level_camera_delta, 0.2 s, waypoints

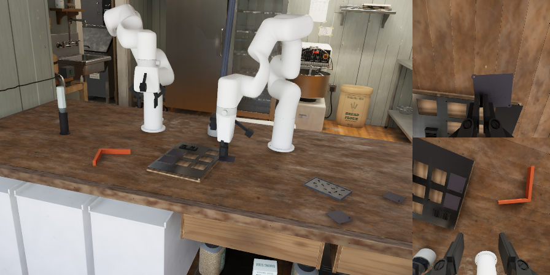R -224 376 1400, 1 100 -1, -100 1 1, 56. L 94 510 1245, 0 100 0, -22 0 -97, 5. Camera 604, 2 35 94, 100 -5 0

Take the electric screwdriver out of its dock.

R469476501501534500500 L470503546500509500495
